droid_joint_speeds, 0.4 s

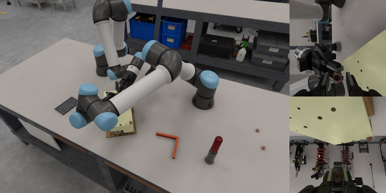R joints 53 23 127 204 138 28, 424 -3 203, 92 0 -39, 0 100 0, 18. L joints 24 49 48 31 69 99, 471 -3 210, -93 1 -38, 38 0 -93, 34. Camera 1020 484 911, -63 -35 -69, -46 89 -2

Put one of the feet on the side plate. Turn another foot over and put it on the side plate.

[0.00, 0.00, 0.00, 0.00, 0.00, 0.00, 0.86, 0.00, 0.00, 0.00, 0.00, 0.00, 0.00, 0.86]
